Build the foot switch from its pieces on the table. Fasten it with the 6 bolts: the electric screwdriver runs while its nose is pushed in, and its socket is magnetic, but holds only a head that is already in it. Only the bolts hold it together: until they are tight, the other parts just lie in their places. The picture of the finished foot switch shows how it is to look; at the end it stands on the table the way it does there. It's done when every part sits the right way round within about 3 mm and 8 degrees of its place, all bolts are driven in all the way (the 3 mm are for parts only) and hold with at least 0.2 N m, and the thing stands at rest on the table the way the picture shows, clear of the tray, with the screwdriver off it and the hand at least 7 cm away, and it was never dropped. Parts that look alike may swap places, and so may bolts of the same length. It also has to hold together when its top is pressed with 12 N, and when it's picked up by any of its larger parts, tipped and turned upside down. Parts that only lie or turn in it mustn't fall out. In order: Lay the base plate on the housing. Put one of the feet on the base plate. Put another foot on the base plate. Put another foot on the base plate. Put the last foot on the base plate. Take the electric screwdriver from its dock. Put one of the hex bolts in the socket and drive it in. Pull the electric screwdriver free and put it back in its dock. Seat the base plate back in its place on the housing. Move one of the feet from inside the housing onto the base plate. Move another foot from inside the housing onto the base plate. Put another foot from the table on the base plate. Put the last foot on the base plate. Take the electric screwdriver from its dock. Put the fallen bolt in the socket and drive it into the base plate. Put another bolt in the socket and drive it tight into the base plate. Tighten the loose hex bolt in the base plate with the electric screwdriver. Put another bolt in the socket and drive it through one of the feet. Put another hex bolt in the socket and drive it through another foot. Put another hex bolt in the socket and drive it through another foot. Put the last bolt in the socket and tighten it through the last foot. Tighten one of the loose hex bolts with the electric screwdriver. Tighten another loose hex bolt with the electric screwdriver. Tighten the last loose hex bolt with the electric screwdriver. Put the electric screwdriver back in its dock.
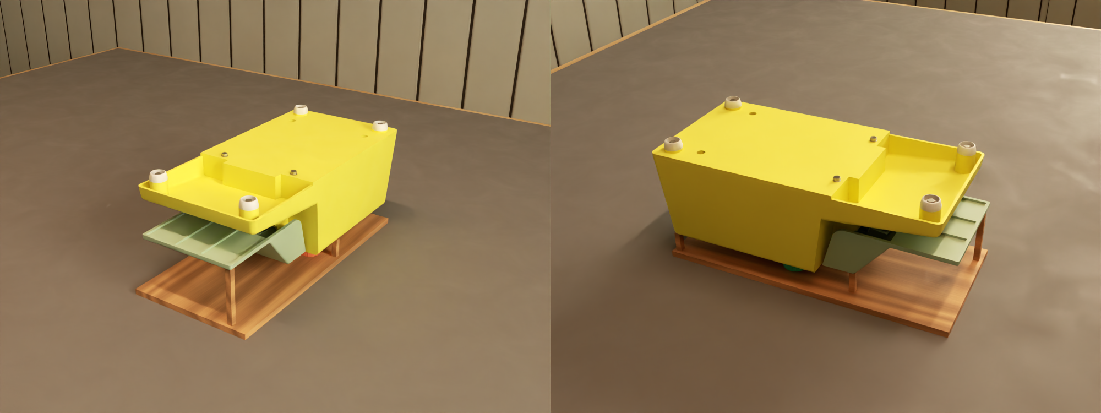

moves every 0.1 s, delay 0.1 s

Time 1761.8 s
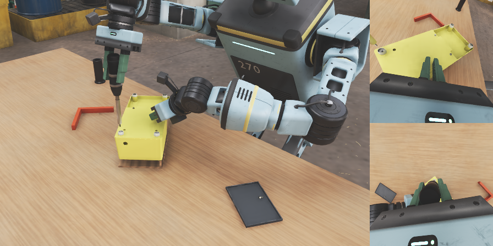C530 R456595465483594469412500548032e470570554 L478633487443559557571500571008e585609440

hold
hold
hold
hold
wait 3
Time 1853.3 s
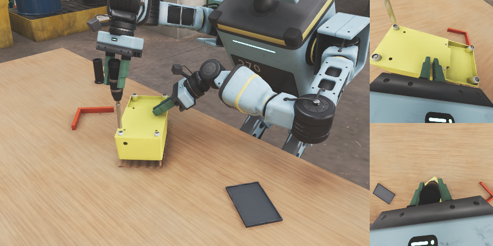C530 R456598465482594469412500548032e469572554 L478634495418557500501500600008e580610443

hold
hold
hold
hold
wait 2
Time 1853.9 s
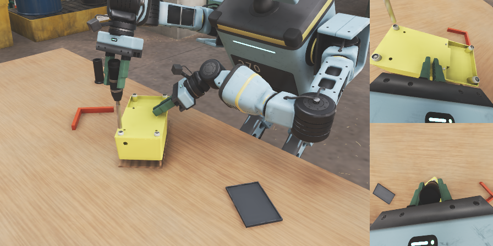C530 R456598465482594469412500548032e469572554 L478634495418557500501500600008e580609443

hold
hold
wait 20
R500498501
R500496506500501500500
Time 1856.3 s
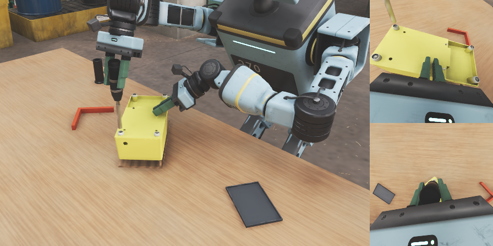C530 R456598465482594469412500548032e469572554 L478634495418557501501500600008e580609443

R500494514500502500500
R500491523500503500500
R501488532500504499500
R501488540501505499500
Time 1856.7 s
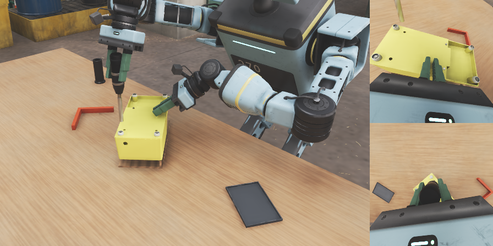C530 R456595472481593470414499552032e465571560 L478634495418558500501500600008e580609443

R500489546501505500500
R500492549501505500500
R500495550500506499500
R500498550500506499500
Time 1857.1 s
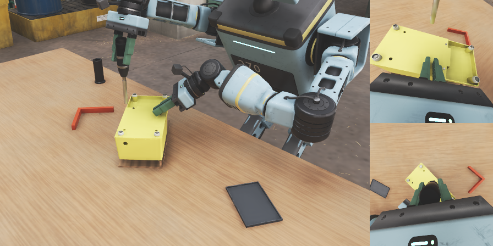C530 R457591492479593471419499558032e457570575 L478634495418558500501500600008e580609443

R501501549501506499500
R501504549501506500500
R501507545501505500500
R501508539500504499500
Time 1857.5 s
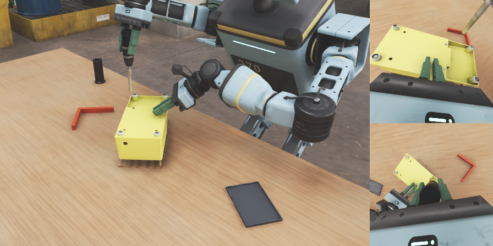C530 R458592513476593473424500565032e452572594 L478634495418558500501500600008e580609443

R500507530501504499500
R500506520501503500500
R500504510
hold
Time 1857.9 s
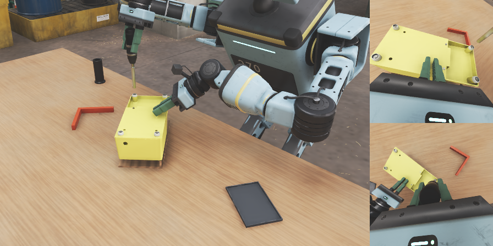C530 R458595525475594475427500569032e451575606 L478634496418558500501500600008e580609443

hold
hold
R500500500
hold
hold
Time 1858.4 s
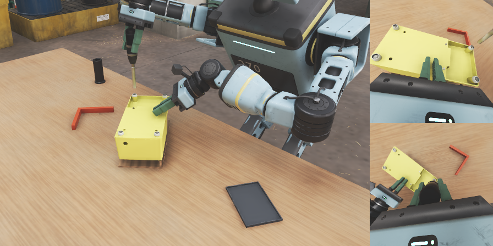C530 R458596525476594475427500569032e451575607 L478634495418558500501500600008e580609443

hold
hold
hold
hold
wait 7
